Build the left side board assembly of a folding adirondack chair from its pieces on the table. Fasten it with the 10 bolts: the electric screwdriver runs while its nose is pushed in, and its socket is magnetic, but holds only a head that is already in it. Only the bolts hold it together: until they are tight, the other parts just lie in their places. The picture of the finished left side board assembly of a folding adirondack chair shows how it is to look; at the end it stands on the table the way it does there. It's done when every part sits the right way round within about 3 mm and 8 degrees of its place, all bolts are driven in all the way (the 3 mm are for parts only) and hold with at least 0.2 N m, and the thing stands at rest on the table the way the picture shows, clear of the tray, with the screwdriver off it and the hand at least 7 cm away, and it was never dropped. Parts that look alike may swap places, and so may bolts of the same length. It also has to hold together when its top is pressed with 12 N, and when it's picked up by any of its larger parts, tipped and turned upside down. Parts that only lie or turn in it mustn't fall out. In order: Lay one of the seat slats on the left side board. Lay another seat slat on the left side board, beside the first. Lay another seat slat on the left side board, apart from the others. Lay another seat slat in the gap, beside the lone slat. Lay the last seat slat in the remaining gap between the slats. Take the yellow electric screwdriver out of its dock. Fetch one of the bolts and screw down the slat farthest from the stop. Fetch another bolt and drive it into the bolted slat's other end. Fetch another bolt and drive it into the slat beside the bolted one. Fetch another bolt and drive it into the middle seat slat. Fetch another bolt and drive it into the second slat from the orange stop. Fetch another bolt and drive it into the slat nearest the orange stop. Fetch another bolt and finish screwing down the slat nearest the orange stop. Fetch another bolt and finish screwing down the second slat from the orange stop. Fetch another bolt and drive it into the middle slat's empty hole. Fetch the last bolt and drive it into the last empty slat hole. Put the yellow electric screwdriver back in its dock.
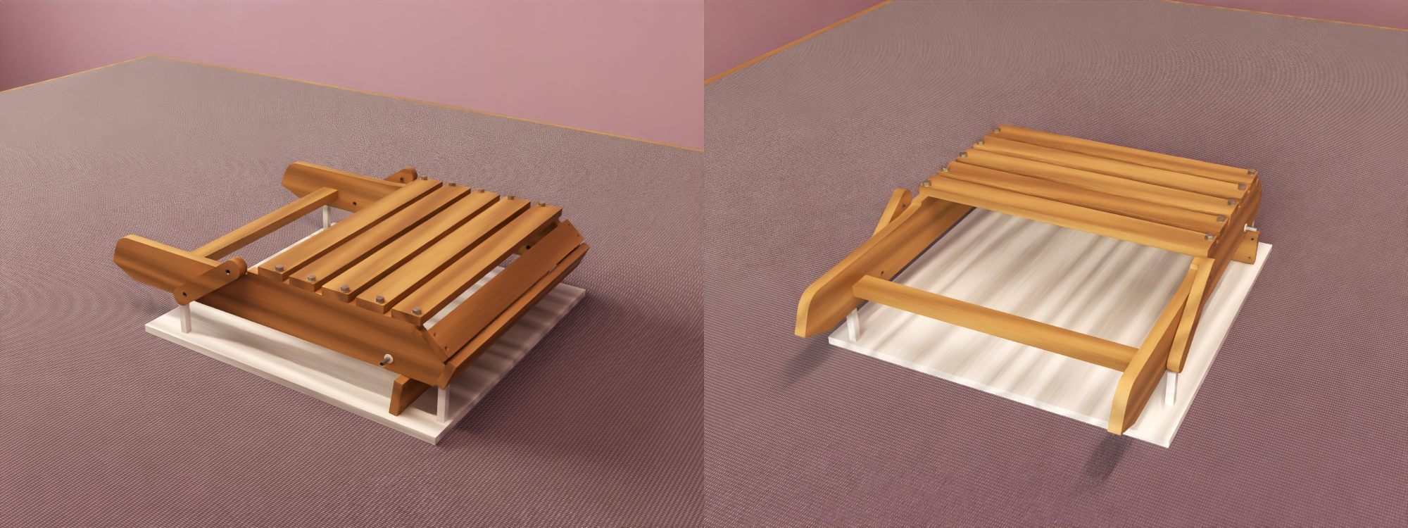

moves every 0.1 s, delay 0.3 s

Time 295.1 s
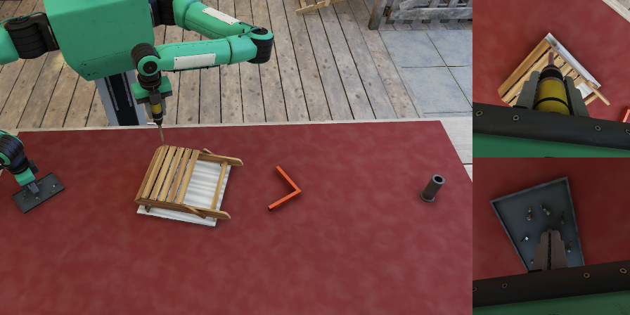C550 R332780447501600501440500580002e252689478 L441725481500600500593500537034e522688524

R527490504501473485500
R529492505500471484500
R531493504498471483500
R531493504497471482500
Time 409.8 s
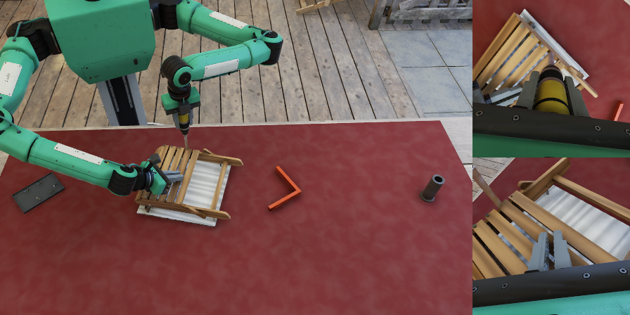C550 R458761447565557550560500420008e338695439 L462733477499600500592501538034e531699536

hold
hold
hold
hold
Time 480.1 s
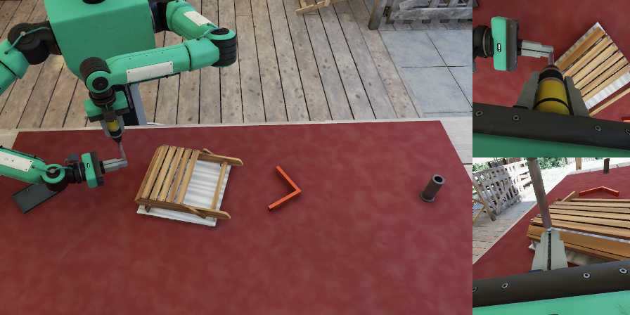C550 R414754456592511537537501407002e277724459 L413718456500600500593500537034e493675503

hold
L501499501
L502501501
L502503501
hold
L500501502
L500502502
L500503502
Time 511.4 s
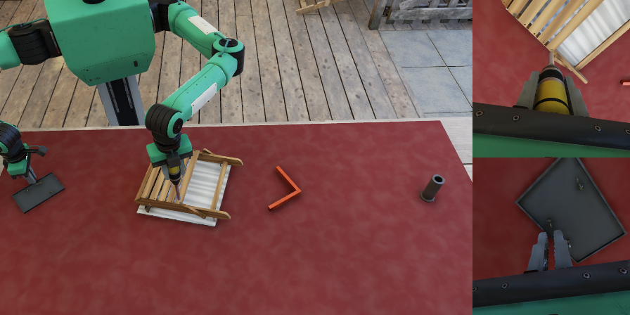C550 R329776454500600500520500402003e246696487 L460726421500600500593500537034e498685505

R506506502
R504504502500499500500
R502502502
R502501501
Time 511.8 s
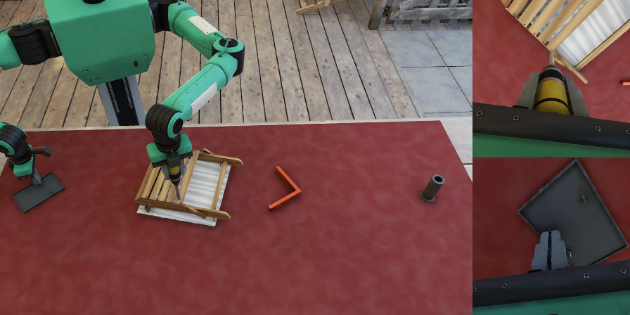C550 R332779455500600501524501403003e248695483 L460726421500600500593500537034e498685505

R504501500
R507501501
R511500501
R511500501
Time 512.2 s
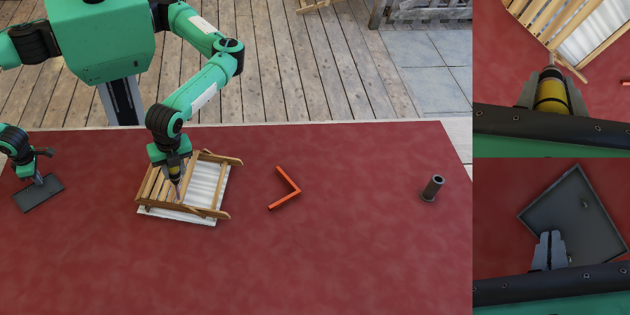C550 R334780455500600501524501403003e249695481 L460725421500600500593500537034e498685505

R509500501
R505500501500500500505
R502498501
R499496500500500500512
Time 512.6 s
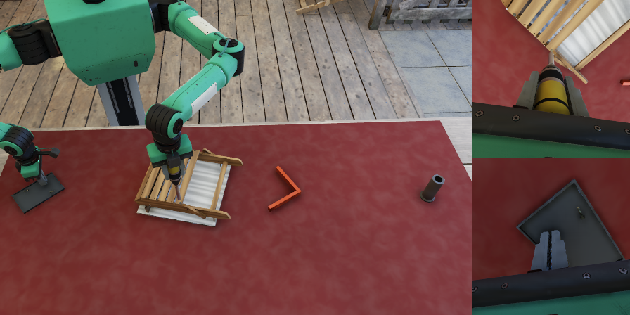C550 R338780455500600501525501403003e252695477 L460726421500600500593500537034e498685505

R496492500
R493491500
R491491500
R491493500
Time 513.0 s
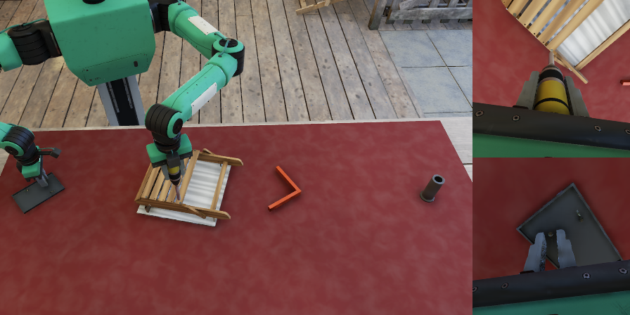C550 R338780455500600501525501403016e253695476 L460726421500600500593500537034e498685505

R493495500
R496496500
R499498500
hold
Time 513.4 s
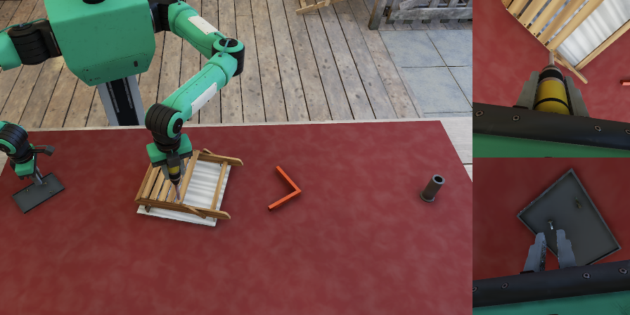C550 R334776454500600501525501403016e250695481 L460725421500600500593500537034e498685505

hold
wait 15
R501499501499500500493
R501500501499499500500
R502503501500498500500
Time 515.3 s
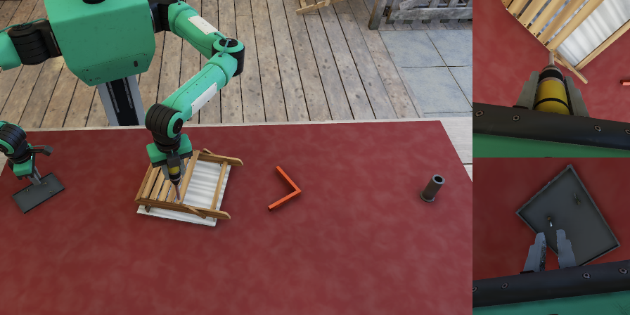C550 R333776454500600501525501403016e249695482 L460726421500600500593500537034e498685505

R503506501500497500500
R504508501500496501500
R504509502500497500500
R503509502500498500500
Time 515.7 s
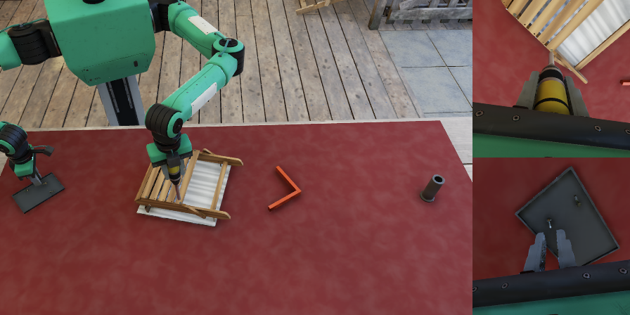C550 R334777454500600501527500404016e249695481 L460725421500600500593500537034e498685505

R501507501
R501503501
R500501501
hold
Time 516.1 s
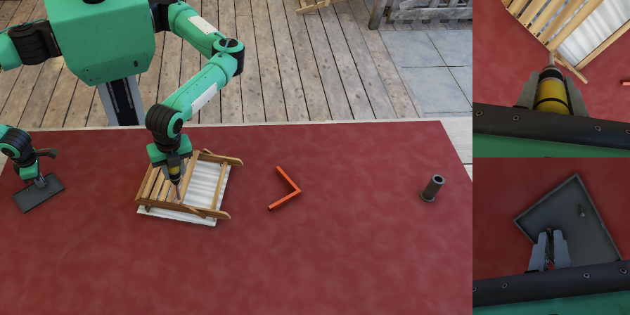C550 R335782454499600501531501405008e252695478 L460726421500600500593500537034e498685505

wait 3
R500501501500500500503
R500501501500500500503
R501501500500500500497
hold
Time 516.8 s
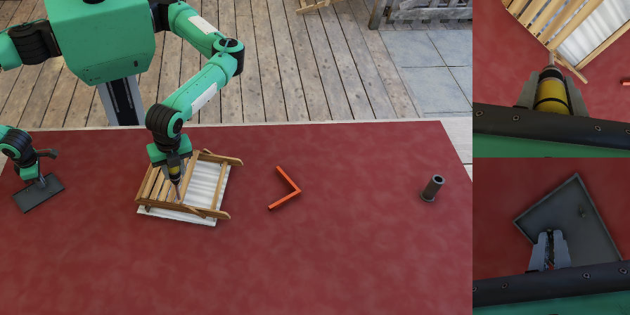C550 R335782454500600501531501405008e251696478 L460726421500600500593500537034e498685505

hold
hold
R503501502
R504500502
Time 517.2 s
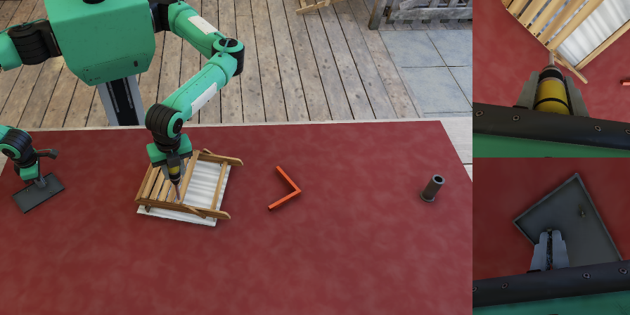C550 R335782454500600501531501405004e252696478 L460726421500600500593500537034e498685505

R505500503
R504500503
R503500502
hold
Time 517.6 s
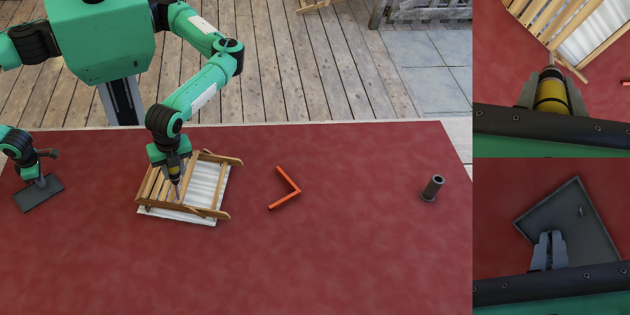C550 R336782454499600501530501405005e252695477 L460726421500600500593500537034e498685505

hold
R501500502500500500495
hold
hold
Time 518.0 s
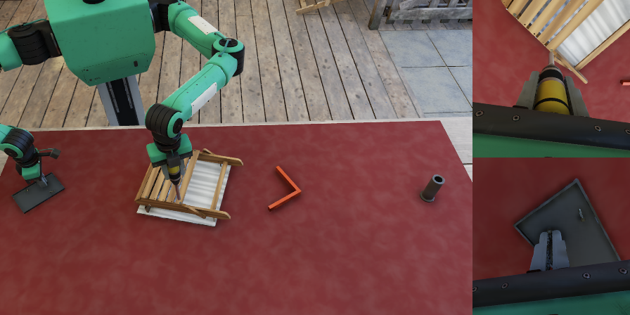C550 R337782454499600501531501405005e253695477 L460725421500600500593500537034e498685505

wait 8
R500497501
R500493501
R504487502500500497500
R510483502502499494500
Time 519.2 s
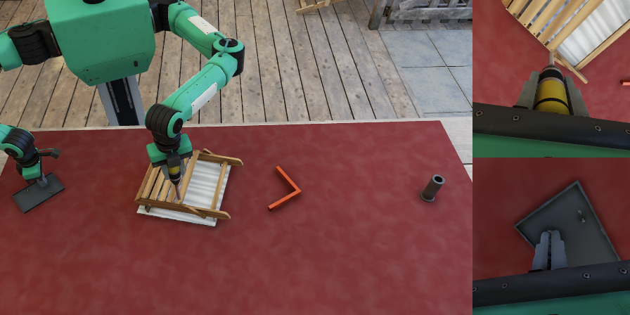C550 R337782454500600501531501405002e253695477 L460726421500600500593500537034e498685505

R522481502504499489500 L500493502
R534482502507499484500 L500488502
R544484502509499478500e506496492 L496483505
R551486503510499473500 L491480509
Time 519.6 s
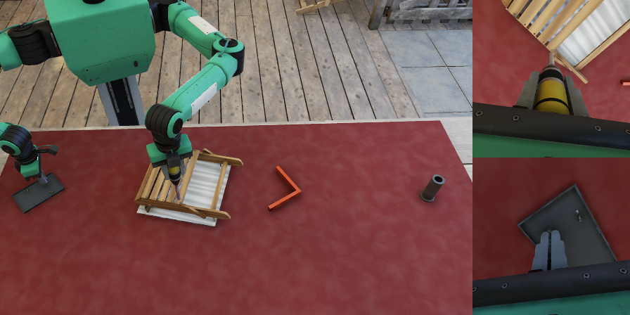C550 R339777454504600502531501405002e251695478 L460725421500600500593500537034e498685505

R554486503511499471500 L483481516
R554486503511499470500 L475485522
R555484502511499469500 L469489526
R556483502511500469500e518514480 L464493529
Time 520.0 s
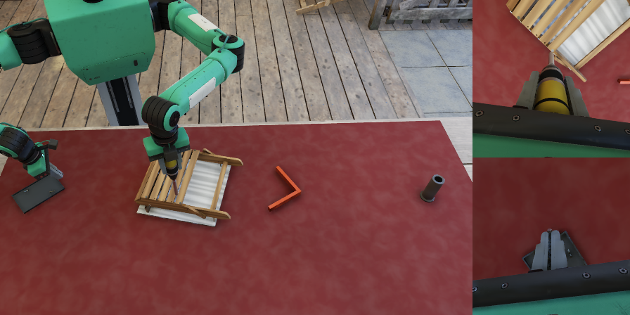C550 R357770455534593515533503406002e253694476 L458719422500600500593500537034e498681505

R556483500510500470500 L462496530e497498499
R555482498510500470500e524533480 L461496531
R552483500510500472500 L460493532e493493497
R546486501509501474500 L460495532e491485498
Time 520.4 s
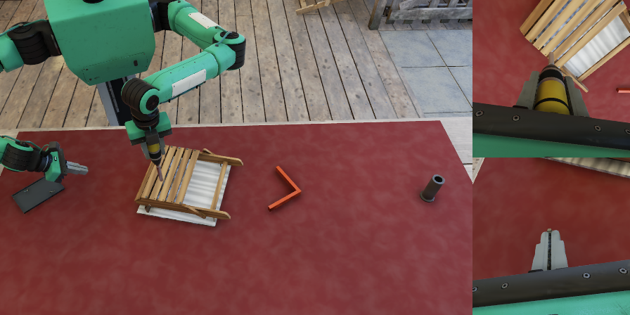C550 R381764456570565530536503407002e260698469 L444715433501600500593500537034e499680506

R539486502507501479500 L463494529e489480498
R532490505505501485500 L466497527
R523493505503500491500 L473501522
R513496503501500496500 L481505516
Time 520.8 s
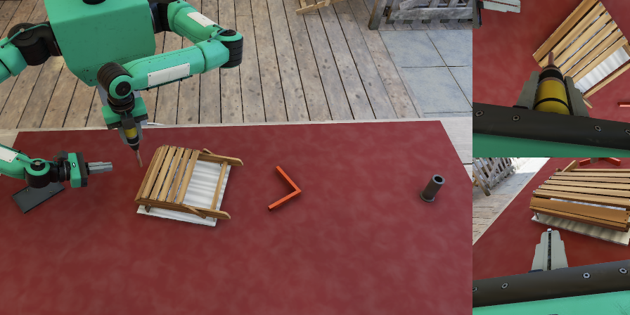C550 R404757455589526537537502407002e270713461 L427714446501600500593500537034e497676505

R506498503 L489508510
L495509505
L499506503
L501502501
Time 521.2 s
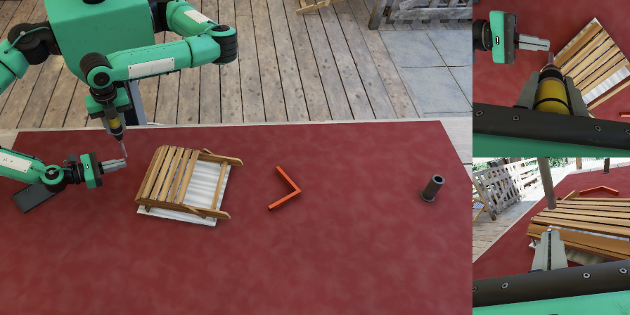C550 R414754456592511537537501407002e277723459 L415715455501600500593500537034e493673504

L501500501
hold
hold
hold
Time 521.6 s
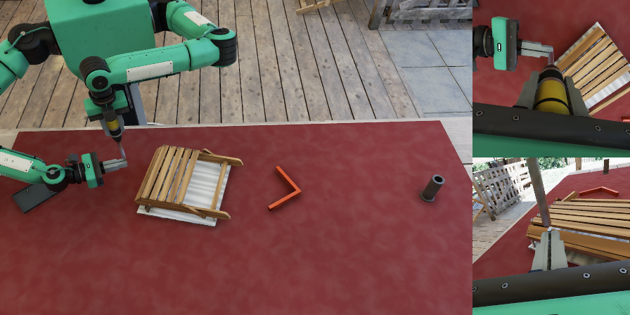C550 R414754456592511537537501407002e277723459 L413718456500600500593500537034e493675503

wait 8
L501499501
L501502501
L501504502
L501503502
L501502501
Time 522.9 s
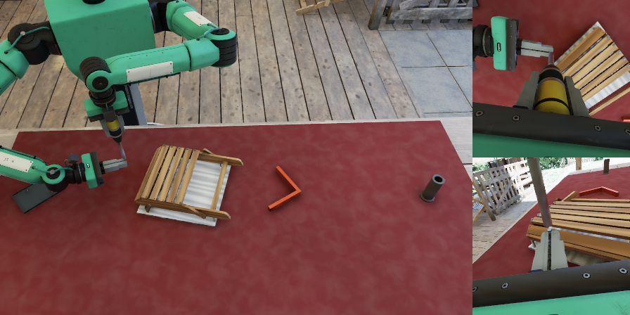C550 R414754456592511537537501407002e277723459 L414718456500600500593500537034e493675503

L500502501
L500503501
L500504501
L500504502
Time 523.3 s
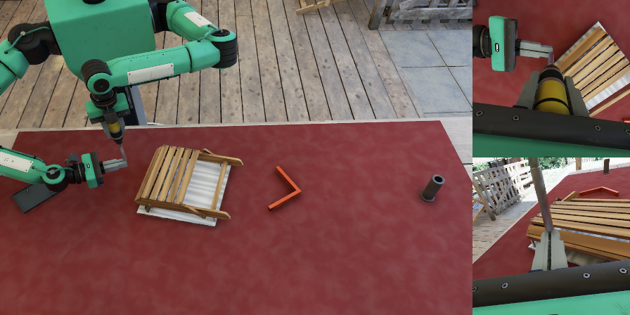C550 R414754456592511537537501407002e277723459 L414720456500600500593500537034e493676503

L500503502
L500503502
hold
L501503501
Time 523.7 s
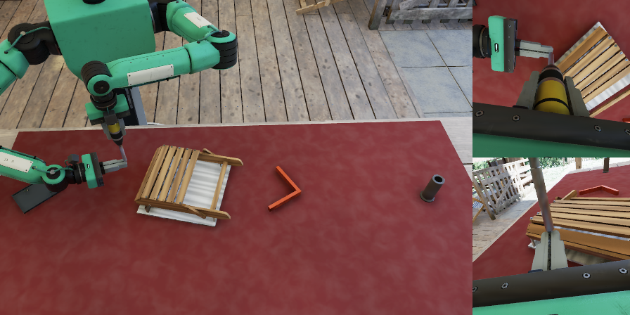C550 R414755456592511537537501407002e277723459 L414721456500600500593500537034e493677503

L500503501
L500503501
L500503501
hold
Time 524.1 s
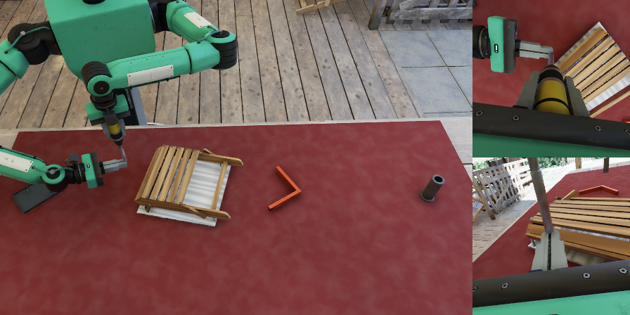C550 R414755456592511537537501407002e277723459 L414722456500600500593499537034e493677503

hold
L500501501
L500498501
L500497502
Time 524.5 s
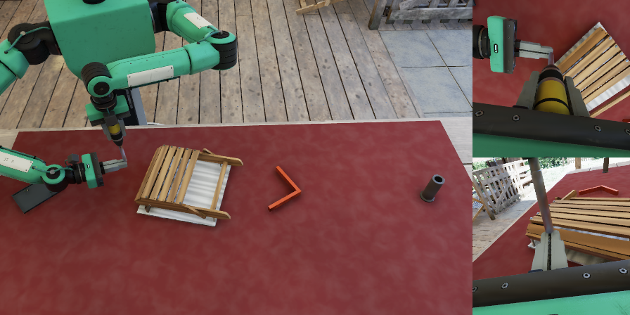C550 R414755456592511537537501407002e277723459 L414722456501600501593499538034e493677503

L500498502
hold
hold
hold
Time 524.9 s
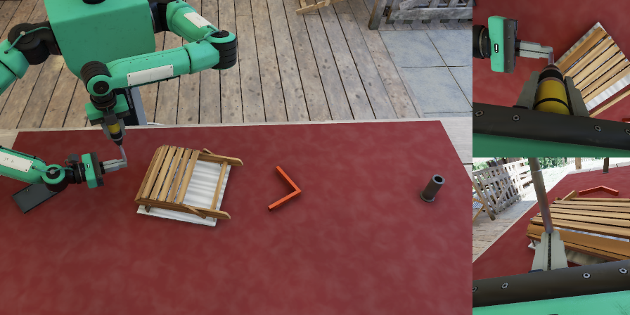C550 R414754456592511537537501407001e277723459 L414721456501600501593499538034e493677503

hold
R501498501500500500515
hold
hold
R500500502
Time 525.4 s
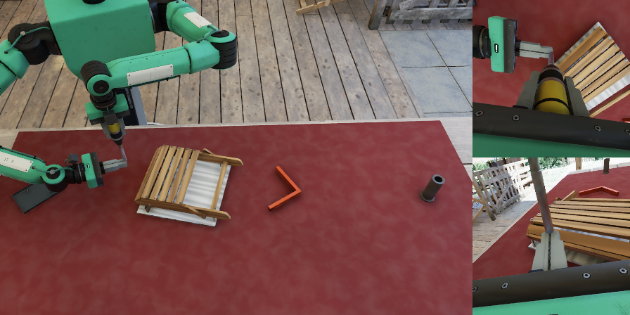C550 R414754456592511537537501407001e277723459 L414721456501600500593499537034e493677503

L501496501
L501491501
L500488502
L500487502
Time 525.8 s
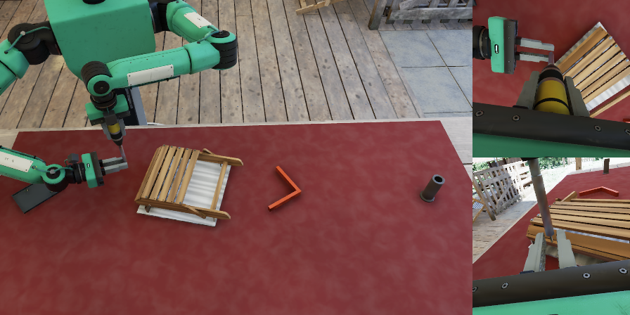C550 R414754456592511537537501407016e277723459 L413721456500600500593500537034e493677503

L500489501
hold
hold
hold
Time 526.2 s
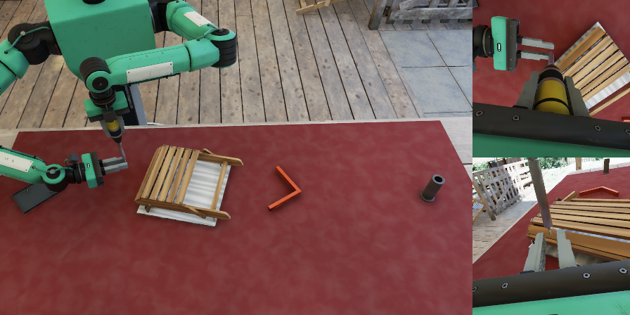C550 R414754456592511537537501407016e277723459 L413718456500600500593500537034e493675503

hold
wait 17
L502498500
L506498497
L513497492
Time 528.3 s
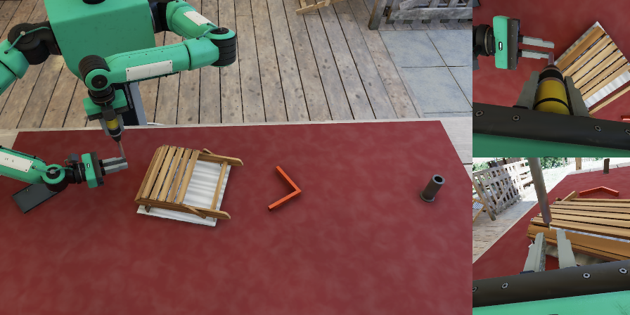C550 R414754456592511537537501407016e277723459 L413717456500600500593500537034e492674503

L520497485
R503499500499500501497 L527498479
R507498499498499503500 L532499474
R515496498496497506490 L535500472e505502503
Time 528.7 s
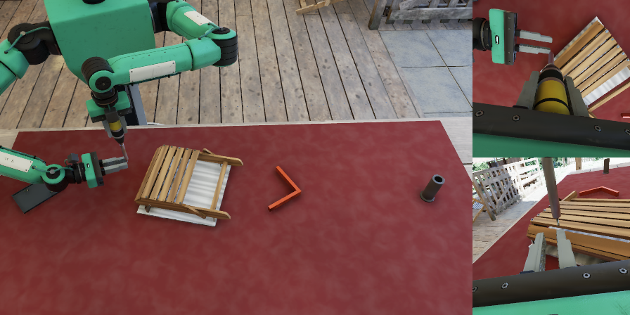C550 R414754456592511537537501407016e277723459 L417716452500600500593500537034e493675503

R524496496494495510500 L535501473
R532497494492493514500 L535501473
R539498493490491517503e556456468 L534503473
R541502493490491518500 L533506475
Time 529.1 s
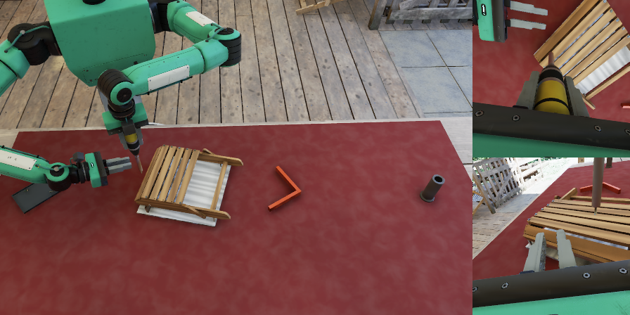C550 R419754455590518540540499408015e281721456 L431717440500600500593500537034e496676505

R538506493491491517500 L531508477
R531510494493492514500 L526508481
R523511496494494509500 L518507486
R513512498496496506500 L510507492
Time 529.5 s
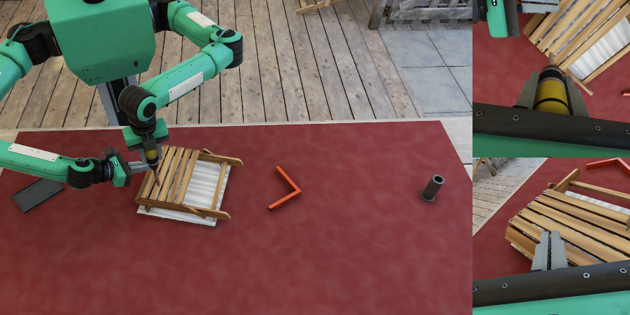C550 R436754451576545547553499415002e303704443 L446720428500600501593500537034e497678505

R505511500 L504505497
R501509501 L501502500
R500505501
R500503501500500500500 L500499502
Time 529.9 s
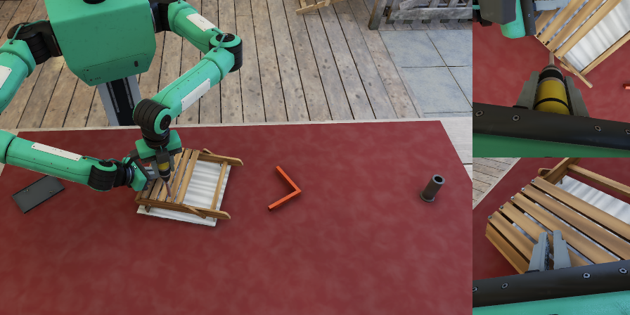C550 R444759449565557549560501420007e321697439 L453724422500600500593500537034e497680504

L500499501
hold
hold
hold
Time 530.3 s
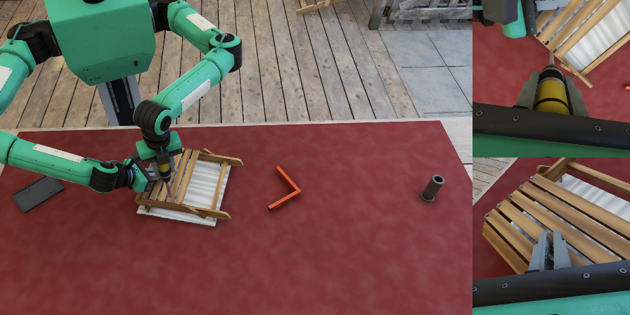C550 R445761449566557549560500420007e322699439 L453725422500600500593500537034e497681504

hold
hold
hold
hold
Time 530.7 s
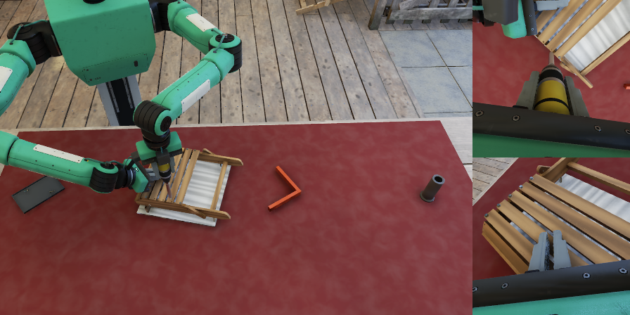C550 R445761449566557549560500420007e322699439 L453725422500600500593500537034e496681504

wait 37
L500501502
L500503503
L500504503
L500505502
L500505502
L500505501
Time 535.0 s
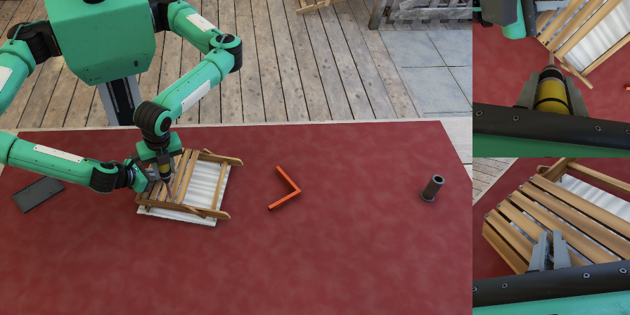C550 R445761449566557549560500420007e322699439 L453726422500600500593500537034e497681504

L500505501
L500505501
L501504501
L501504501
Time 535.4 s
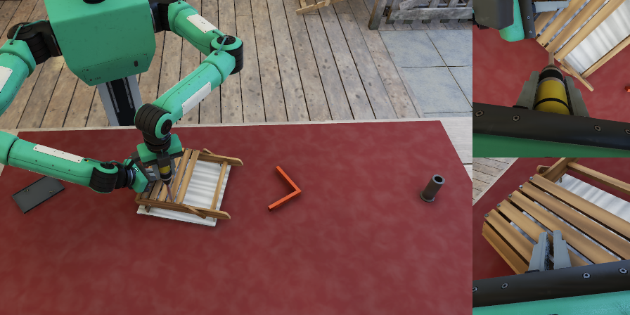C550 R445761449566557549560500420007e322699439 L453728423500600500593500537034e497683504

L500505501
L500505502
L500505501
L500504501
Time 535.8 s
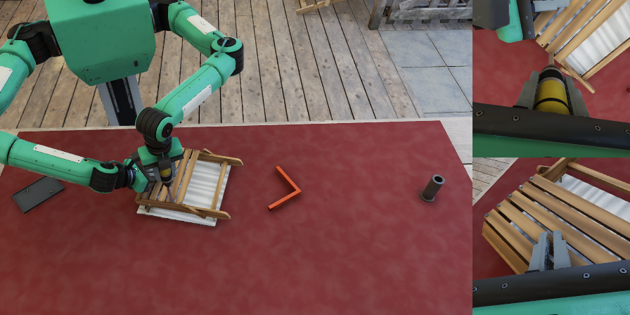C550 R445761449566557549560500420007e322699439 L453731423500600500593500537034e498684504

L500504501
hold
L501504501
L501505501
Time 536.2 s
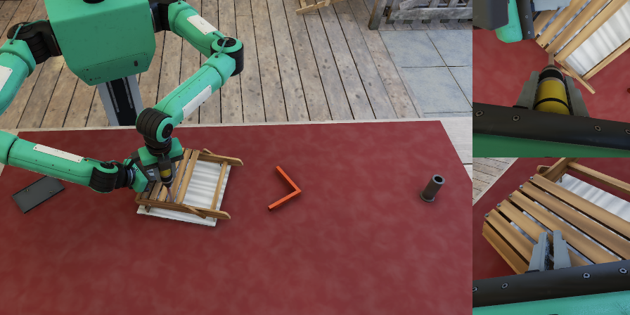C550 R445761449566557549560500420007e322699439 L453732423500600500593500538034e498685504

hold
hold
hold
L500504502
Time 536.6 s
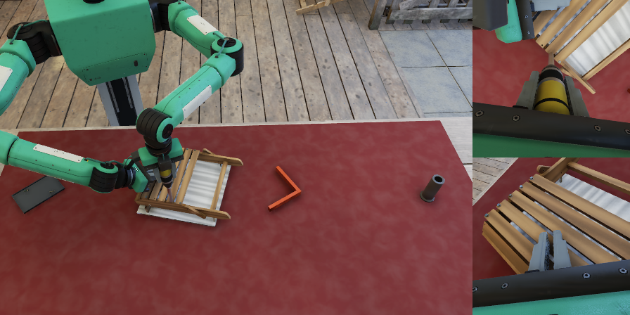C550 R445761449566557549560500420007e322699439 L453732423500600500593500537034e498685504

L500505502
hold
hold
L499504501
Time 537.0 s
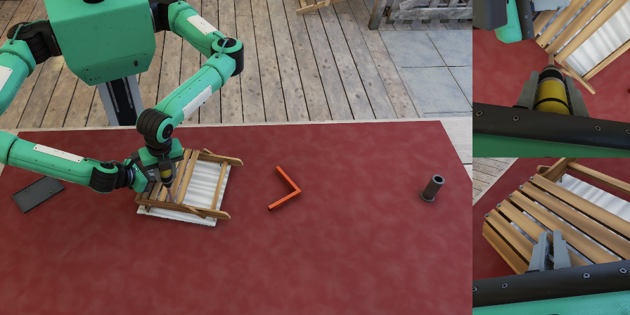C550 R445761449566557549560500420007e322699439 L453732423500600500593500538034e498685504

hold
L500505500
hold
hold
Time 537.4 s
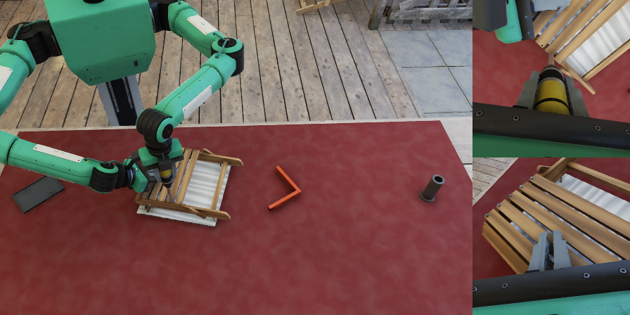C550 R445761449566557549560500420007e322699439 L453732423501600500593500538034e498685504

hold
hold
hold
hold
